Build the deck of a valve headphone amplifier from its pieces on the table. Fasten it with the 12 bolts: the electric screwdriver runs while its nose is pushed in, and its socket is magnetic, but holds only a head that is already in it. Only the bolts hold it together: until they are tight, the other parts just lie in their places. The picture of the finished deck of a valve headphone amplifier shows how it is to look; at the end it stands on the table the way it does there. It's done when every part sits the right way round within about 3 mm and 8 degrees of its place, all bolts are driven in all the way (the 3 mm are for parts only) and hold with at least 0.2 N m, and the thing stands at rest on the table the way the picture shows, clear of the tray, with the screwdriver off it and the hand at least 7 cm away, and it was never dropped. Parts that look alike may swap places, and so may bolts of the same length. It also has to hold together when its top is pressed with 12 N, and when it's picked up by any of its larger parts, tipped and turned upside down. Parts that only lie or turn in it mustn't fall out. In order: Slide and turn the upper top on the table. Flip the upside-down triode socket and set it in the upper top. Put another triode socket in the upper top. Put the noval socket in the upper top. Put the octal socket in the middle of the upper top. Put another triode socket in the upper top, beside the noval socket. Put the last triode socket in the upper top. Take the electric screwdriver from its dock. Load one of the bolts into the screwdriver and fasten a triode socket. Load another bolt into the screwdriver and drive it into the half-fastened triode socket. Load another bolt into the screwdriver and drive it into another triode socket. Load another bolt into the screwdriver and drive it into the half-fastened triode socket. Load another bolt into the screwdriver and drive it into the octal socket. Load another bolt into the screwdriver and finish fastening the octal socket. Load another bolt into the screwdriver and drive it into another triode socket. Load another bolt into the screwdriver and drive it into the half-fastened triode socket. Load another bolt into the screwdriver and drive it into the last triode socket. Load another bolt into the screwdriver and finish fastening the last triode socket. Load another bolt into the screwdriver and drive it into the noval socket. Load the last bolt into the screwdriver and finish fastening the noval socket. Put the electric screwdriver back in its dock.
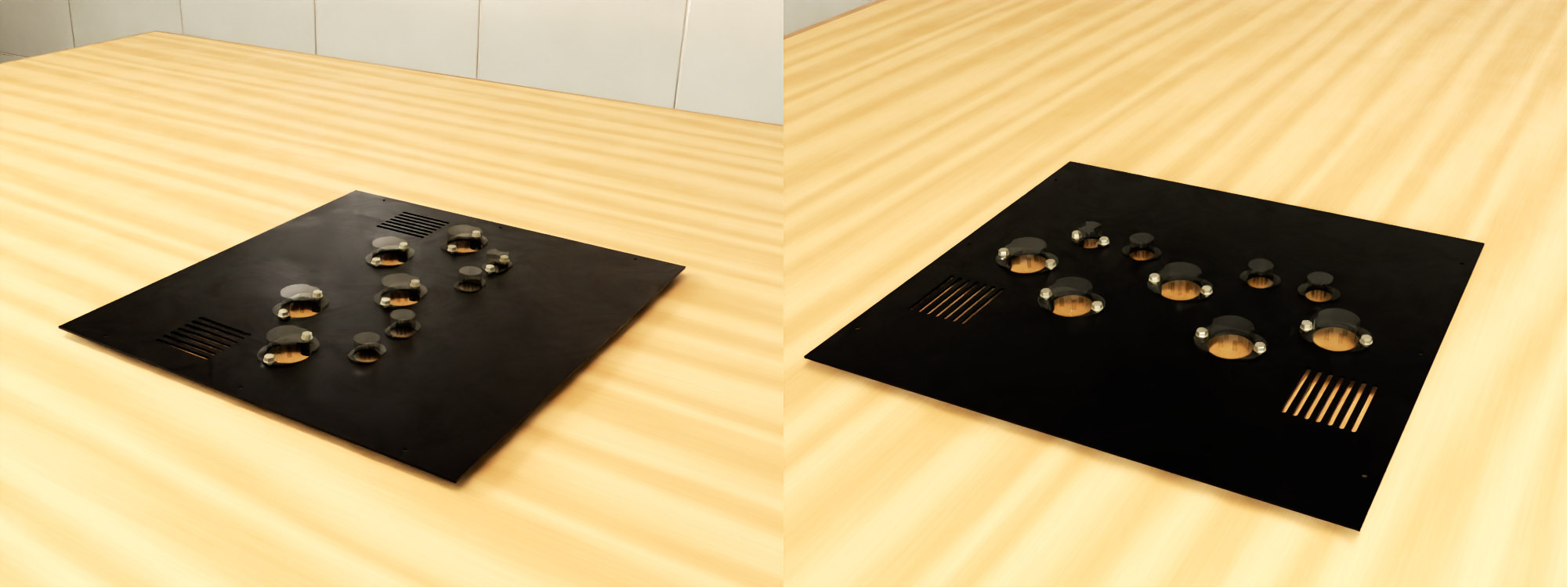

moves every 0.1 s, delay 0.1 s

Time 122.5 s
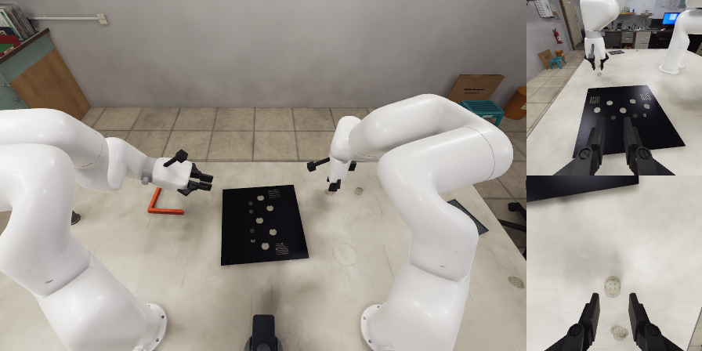C549 R564691402501600500504500600039e559573313 L453659377594535500500500400025e418565302

hold
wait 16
R500501500
R500507499
R500515498
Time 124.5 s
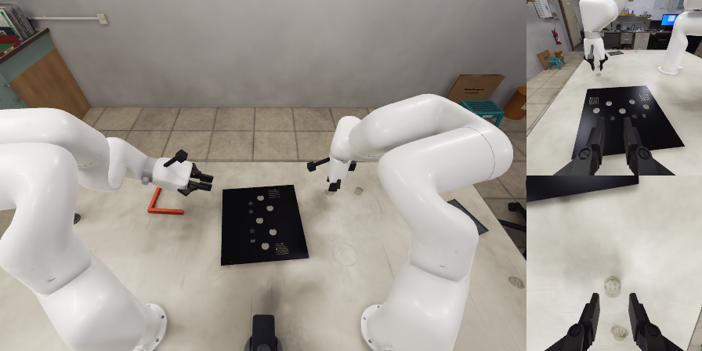C549 R564691402501600500505500600039e559573313 L453659377594534499499500400025e418565302

R500517497
R501513499
R501511500
R500512499
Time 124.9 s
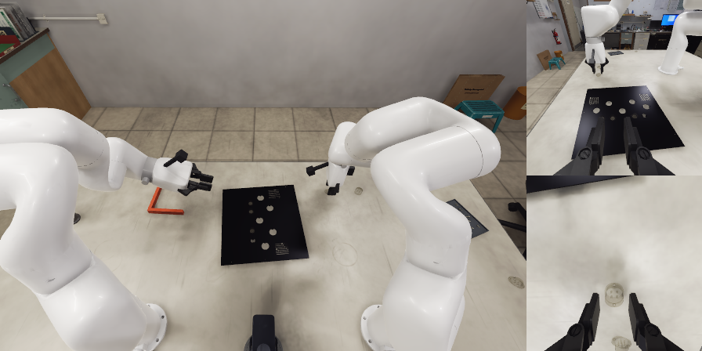C549 R564696401501600500504500600039e557575315 L453659377594534499499500400025e418565302

R499507499
hold
hold
R500500500500500500477
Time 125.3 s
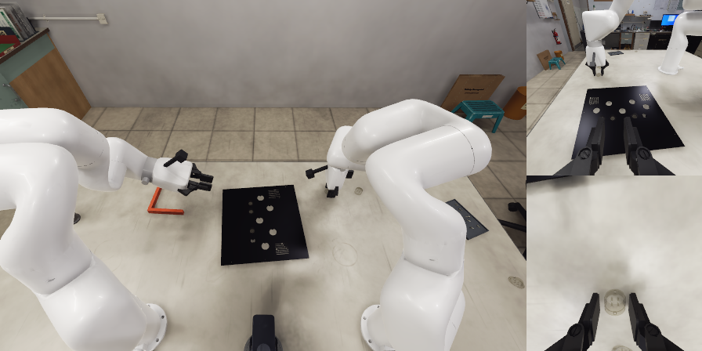C549 R564699401501600500504500600039e556576317 L453659377594534499499500400025e418565302

hold
hold
hold
hold
hold
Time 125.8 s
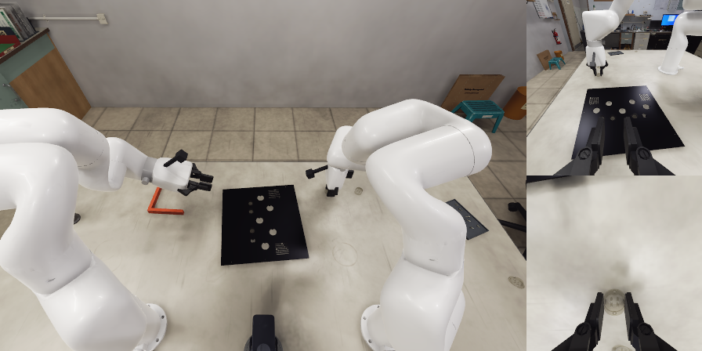C549 R564699401501600500504500600027e556576317 L453659377594534499499500400025e418565302

hold
hold
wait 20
L500500500500500500505
R500494500 L505498498500500498500
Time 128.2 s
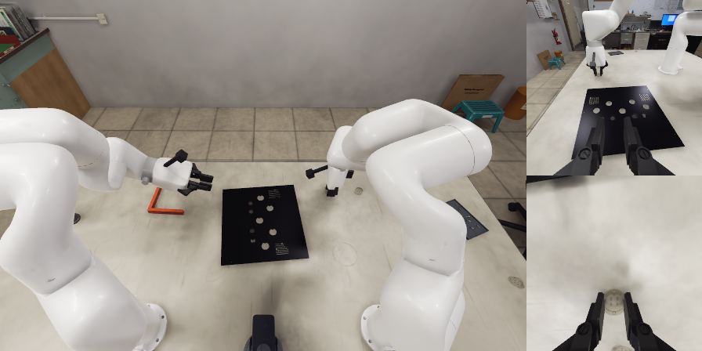C549 R564699401501600500504500600026e556576317 L453659377594534499499500400025e418565302

R499485500e502495491 L512495495500500496506
R498477501500503502500 L524491488500500492500
R497477500500507504500 L534488484500500488504
R499477499499516508500 L542485479500500485500
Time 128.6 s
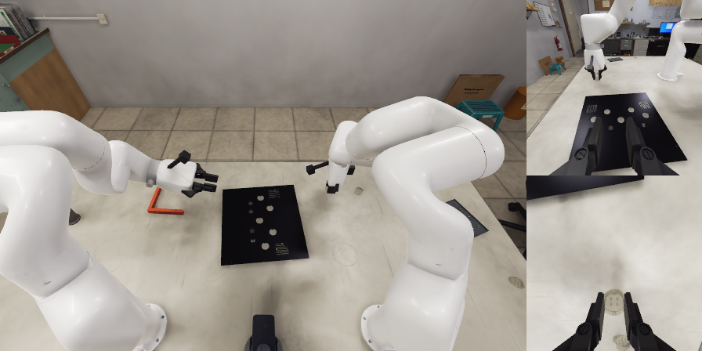C549 R563693401499600500507500600026e557574314 L460657374596527499499500400033e417565301

R497476498498523512500 L544483478500500483500
R494475495496528515500 L543486483500500484503
R489476492495529516500 L542492489500500486500
R485478489493531516500 L536497495500499491500
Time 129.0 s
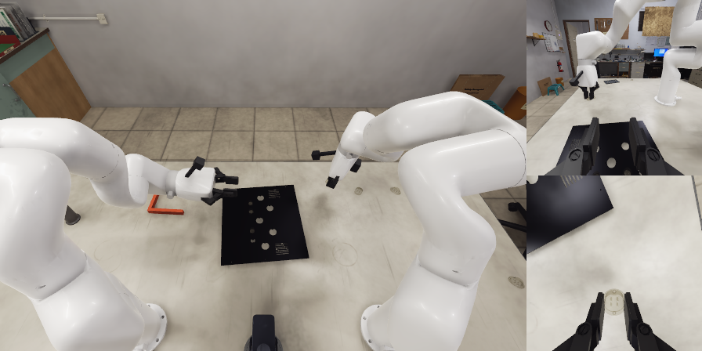C549 R561683399482598500539507592026e564570309 L478651366600505499499500400039e418565299

R482481487491530516500 L528500498
R480483486489529516500 L516500500
R479486486487529516500 L508500500
R479487487486527516500
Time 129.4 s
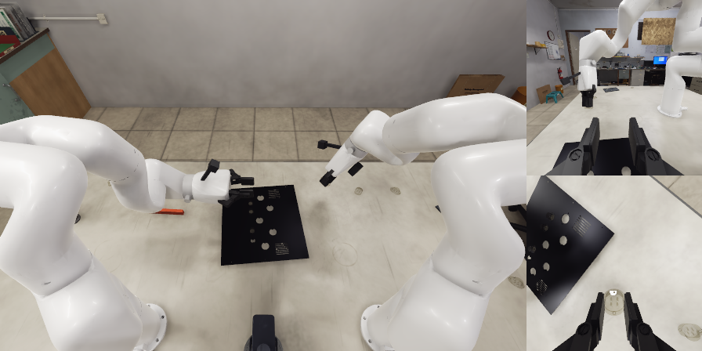C549 R554676394461592500569530566026e572566303 L488650365600500499499500400039e423565302

R478486486485527517500
R479485486484526516500
R478486485482526516500
R478487484480525516500
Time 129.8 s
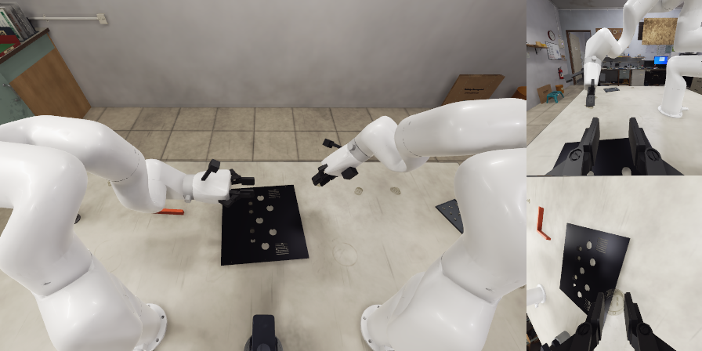C549 R545670388441581499578557527026e577565299 L488650365600500500500500400039e423565302

R479486485479523516500
R478486485478521517500
R478487485478520516500
R478487484476519516500
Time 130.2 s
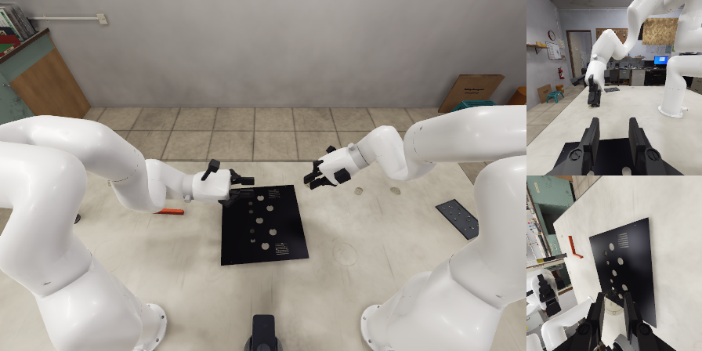C549 R536665382424565500564574482026e581564295 L488650365600500500500500400039e422565302

R478486484475518516500
R479487485474516516500
R478488485473515516500
R477488485472513517500
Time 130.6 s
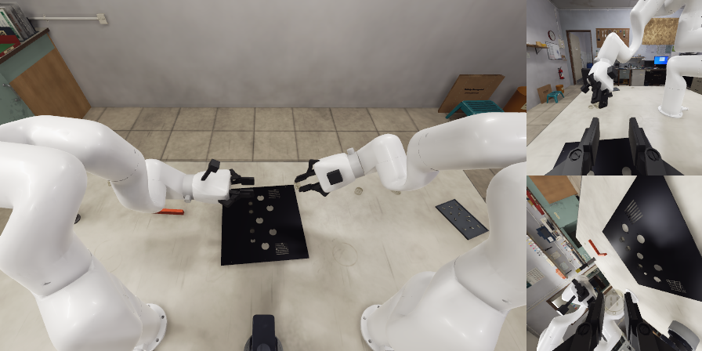C549 R527659376412547500538572442026e583563293 L488650365600500500500500400039e422565302

R477488484472511517500
R476488483470510516500
R476489484469509516500
R476490486469507516500
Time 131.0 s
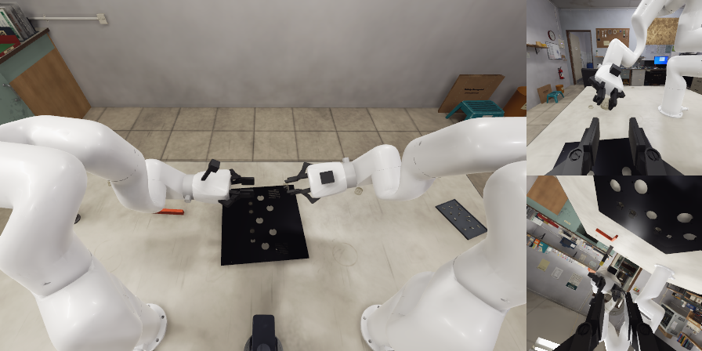C549 R517654369403526500513546412026e582564293 L488650365600500500500500400039e422565302

R477492488471505516500
R477494491473503515500
R480496496478502513500e474506518
R482498500486501508500
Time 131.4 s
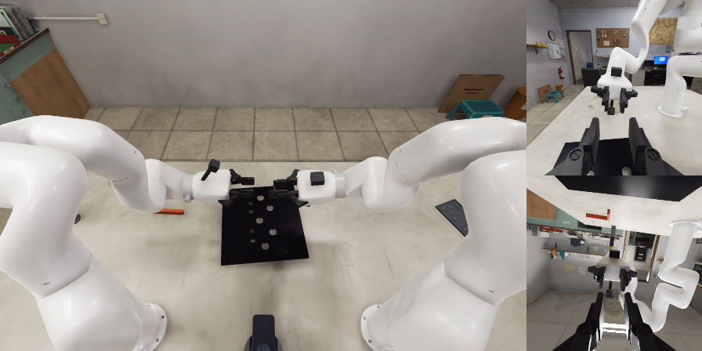C549 R508651365400505500501509400026e577564298 L488650365600500500500500400039e422565302

R482499499494500504500
R485499499
R492500499
hold
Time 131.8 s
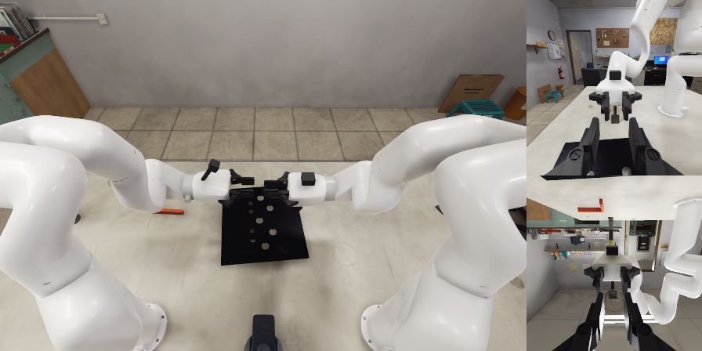C549 R502651365400500500500500400026e571566301 L488650365600500500500500400039e422565302

hold
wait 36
L502500499
L507500499
L511501498
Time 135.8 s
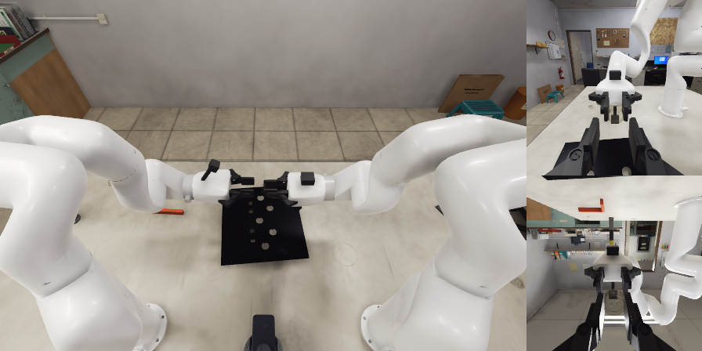C549 R501651365400500500500500400026e571566301 L488650365600500500500500400039e422565302

L511501498
L509501499
L509501499
L507501500
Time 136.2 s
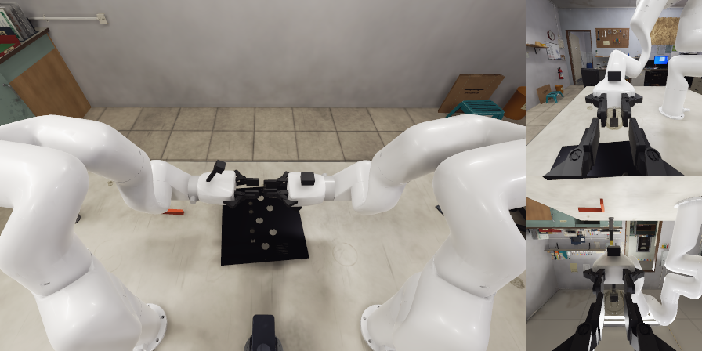C549 R501651365400500500500500400026e571566301 L492651365600500500500500400039e423565301

hold
L501500500
L500500500500500499475
hold
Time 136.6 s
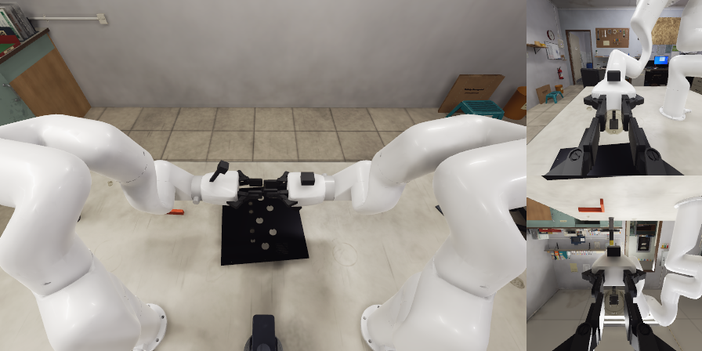C549 R501651365400500500500500400026e571566301 L494651365600500500500500400039e424566302

L500500500500500500500
hold
hold
L500500500
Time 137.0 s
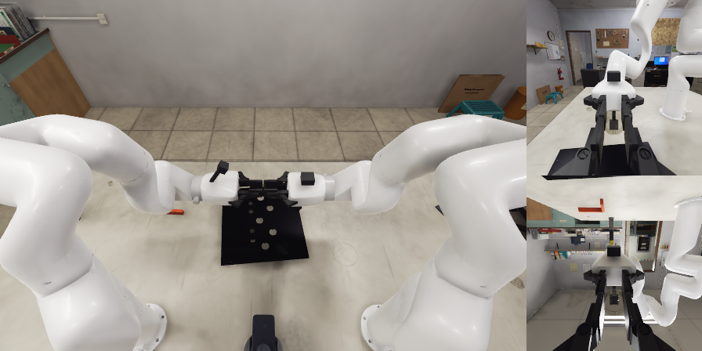C549 R501651364400500500500500400026e571566301 L494651365600499500500500400025e424566302

hold
hold
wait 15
R500500500500500500514
R500500500500500500513
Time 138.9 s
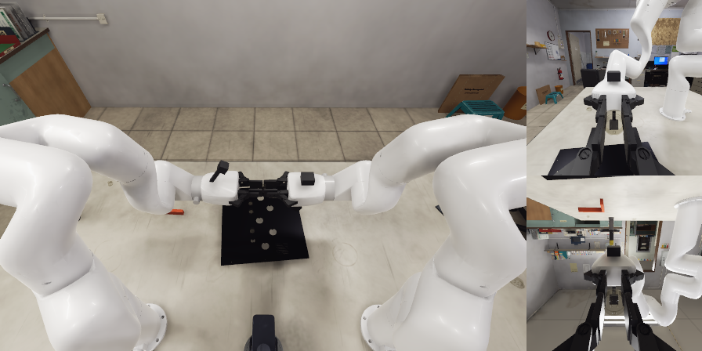C549 R501651364400500500500500400026e571566301 L494651365600499500500500400025e424566302

hold
hold
hold
hold
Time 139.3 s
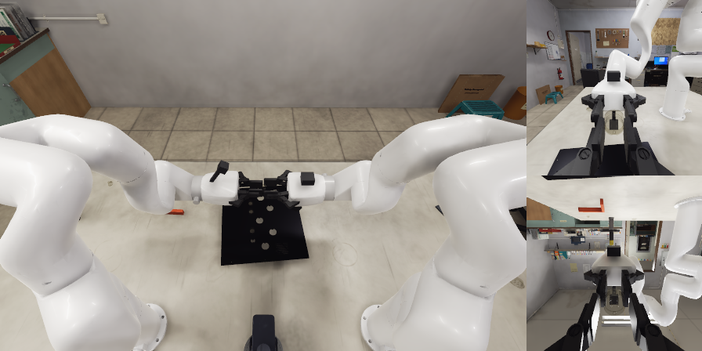C549 R501651365400500500500500400039e571566301 L494651365600499499499500400025e424566302

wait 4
R502500500 L499500500
R511500500 L494501500502500502500
R523500501500500499500 L488502501504500504500
R533502501504500493500 L486506506511501511500
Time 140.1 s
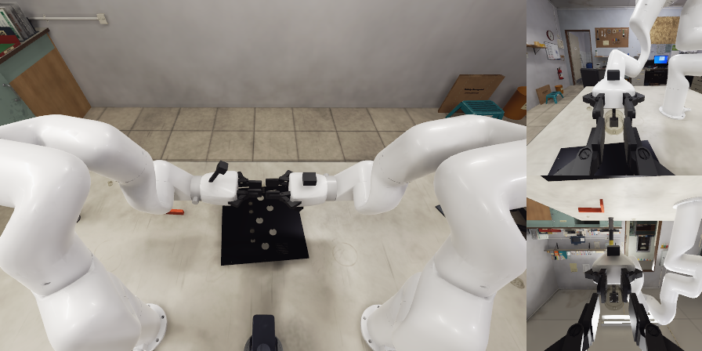C549 R504651364400500500500500400039e571566301 L493651365600501500500502400025e424566302

R538504502508499487500 L489512511518502517500
R543508508512498480500 L496516517523504522500
R549514515514497475500 L501521519525505525500
R551517522515496473500 L506522522525508526500
